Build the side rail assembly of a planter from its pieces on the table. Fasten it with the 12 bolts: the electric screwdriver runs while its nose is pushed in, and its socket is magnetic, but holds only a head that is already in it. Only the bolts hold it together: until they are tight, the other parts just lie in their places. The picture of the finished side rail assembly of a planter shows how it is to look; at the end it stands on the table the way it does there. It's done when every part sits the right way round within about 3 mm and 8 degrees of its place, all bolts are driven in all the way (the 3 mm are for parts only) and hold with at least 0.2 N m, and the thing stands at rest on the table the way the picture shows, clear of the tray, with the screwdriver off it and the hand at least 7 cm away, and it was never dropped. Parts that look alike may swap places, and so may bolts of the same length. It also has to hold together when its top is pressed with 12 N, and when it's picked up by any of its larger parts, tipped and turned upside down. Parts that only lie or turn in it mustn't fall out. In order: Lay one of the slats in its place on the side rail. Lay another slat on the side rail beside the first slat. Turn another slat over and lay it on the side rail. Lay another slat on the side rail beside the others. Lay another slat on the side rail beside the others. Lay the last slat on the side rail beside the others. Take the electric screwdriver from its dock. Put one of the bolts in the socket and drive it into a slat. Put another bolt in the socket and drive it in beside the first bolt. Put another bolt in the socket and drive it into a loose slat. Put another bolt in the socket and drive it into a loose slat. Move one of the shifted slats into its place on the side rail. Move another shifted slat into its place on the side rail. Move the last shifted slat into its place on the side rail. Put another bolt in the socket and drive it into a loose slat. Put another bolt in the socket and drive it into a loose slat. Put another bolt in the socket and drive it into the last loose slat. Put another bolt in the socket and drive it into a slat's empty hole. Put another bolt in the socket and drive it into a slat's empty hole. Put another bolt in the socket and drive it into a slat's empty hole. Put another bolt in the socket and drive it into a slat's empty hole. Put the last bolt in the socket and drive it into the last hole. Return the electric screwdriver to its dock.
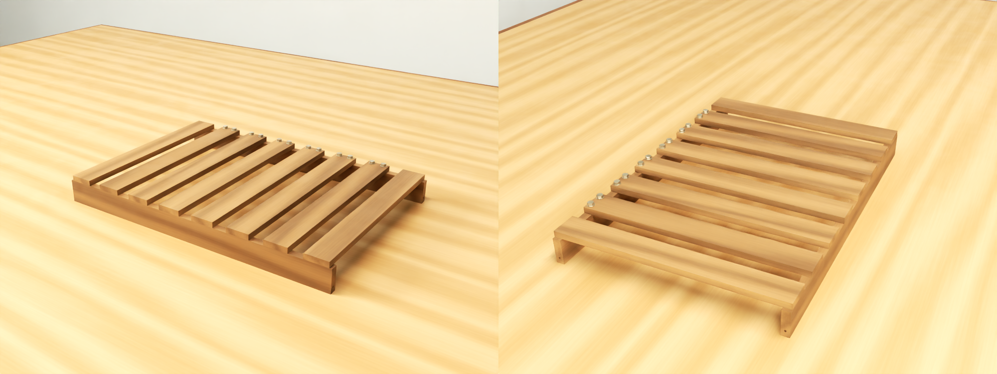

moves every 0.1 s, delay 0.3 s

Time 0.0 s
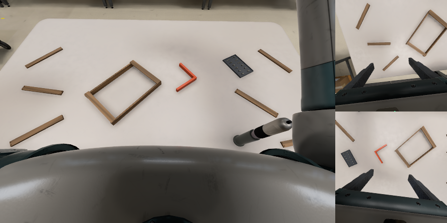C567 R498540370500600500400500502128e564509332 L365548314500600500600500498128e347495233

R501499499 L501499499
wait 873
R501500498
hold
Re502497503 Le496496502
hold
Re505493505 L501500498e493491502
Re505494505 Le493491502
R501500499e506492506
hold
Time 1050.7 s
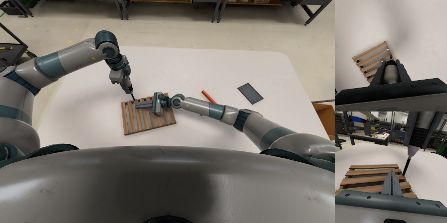C566 R447667330406535506506500600002e586630292 L443641344500600500506500600036e366584309

hold
hold
hold
hold
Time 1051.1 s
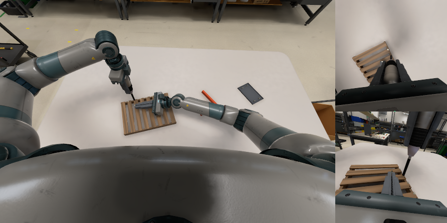C566 R447667330406535506506500600002e586630292 L443641344500600500506500600036e366584309

hold
hold
L500503499
hold
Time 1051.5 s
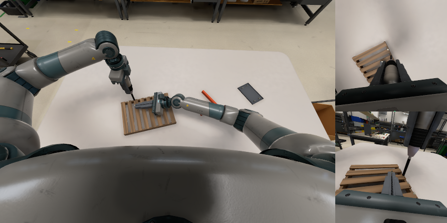C566 R447667330406535506506500600002e586630292 L443641344500600500506500600036e366584309

hold
hold
hold
hold
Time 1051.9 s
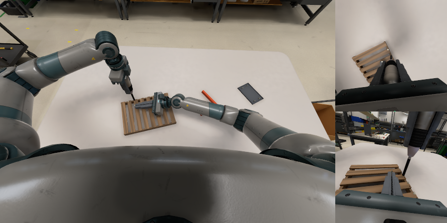C566 R447667330406535506506500600002e586630292 L443641344500600500506500600036e366584309

hold
hold
hold
hold
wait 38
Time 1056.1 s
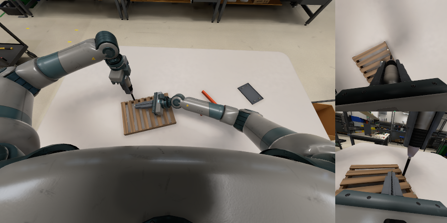C566 R447667330406535506506500600002e586630292 L443641344500600500506500600036e366584309

hold
hold
hold
hold
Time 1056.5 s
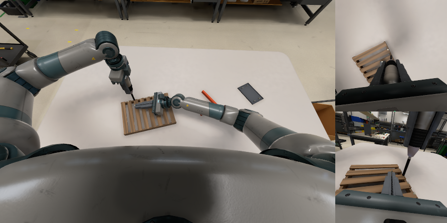C566 R447667330406535506506500600002e586630292 L443641344500600500506500600036e366584309

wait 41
L501501499
L501499498
L501497498
L501494498
L501492498
L501485499
L502472500
R500500499 L502457500e499469513
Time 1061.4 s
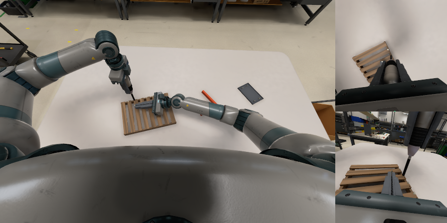C566 R447667330406535506506500600002e586630292 L443640344500600501506499600036e366583309

R500497499 L502446500e497453516
R500492505500500501500 L502442504e498445517
R500484515500500504500 L502444514e503450517
R501478531501500508500 L504456528e509455519
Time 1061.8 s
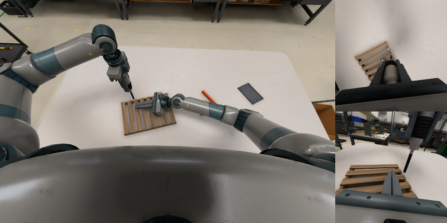C566 R447667330407535506506500600002e587630292 L444634344500600500506500600036e367580311

R502476548501500511500 L506474544
R503477560501500514500 L508488551
R503478566501500516500 L508498551
R502479563501500517500 L506503539
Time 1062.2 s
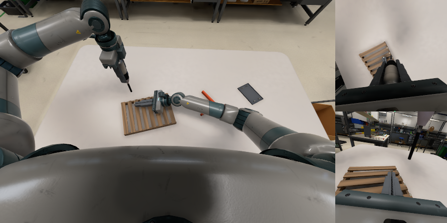C566 R447663336405531506506500600002e585630293 L444617349500600500507500600036e368562318

R500479557501501516500 L504503523
R498482543501501513500 L502502509502500500500
R497488525
R498494511
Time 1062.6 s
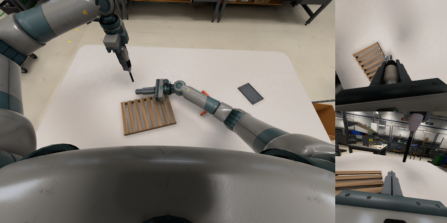C566 R447656356401515505505501600002e572633293 L446616364499600499506501600036e374560322

hold
hold
hold
hold
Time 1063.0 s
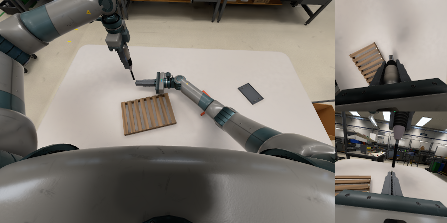C566 R446653364400506505505500600002e566632295 L446617365500600501506499600036e374561322

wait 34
L504500498
L506502498
L507504498
L505504499
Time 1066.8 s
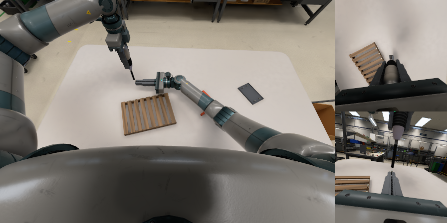C566 R446653365400506506506500600002e566632295 L447617365500600501506499600036e374561322

L503504499
L501504498
L501505498
L501506498
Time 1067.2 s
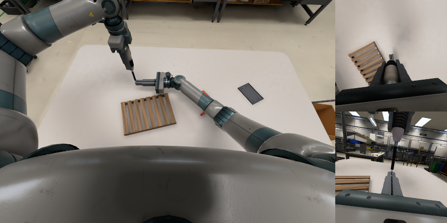C566 R446653365400506506506500600002e566632295 L448618365499600501506499600036e375562323

L501506499
L501508499
hold
hold
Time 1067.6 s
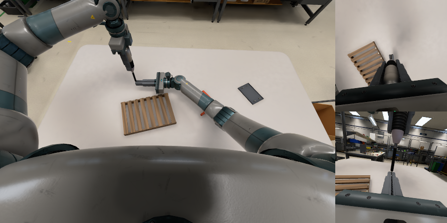C566 R446653364400507506506501600003e566632295 L448620365500600501506499600036e375563323

hold
L501502499500500500500
R500496498500500501507 L501501498
L501499498
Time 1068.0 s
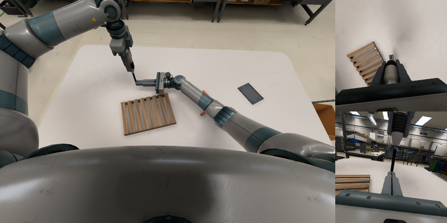C566 R447654365400507506506500600003e566632295 L448622365499600501506499600036e375563322

L501497498
L501496499
hold
R501497499 L501498499
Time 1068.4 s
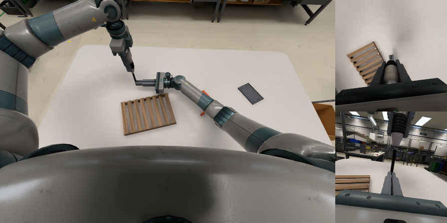C566 R446653364400507506506500600003e566632295 L448621365499600501506499600036e375563322

hold
hold
hold
hold
Le504509500
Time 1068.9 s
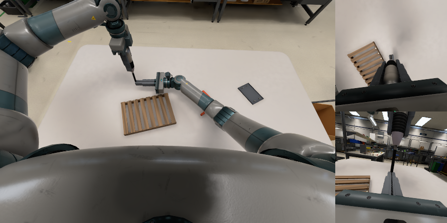C566 R446653364400507506506501600002e566632295 L448621365499600501506499600036e375563323

hold
hold
hold
hold
hold
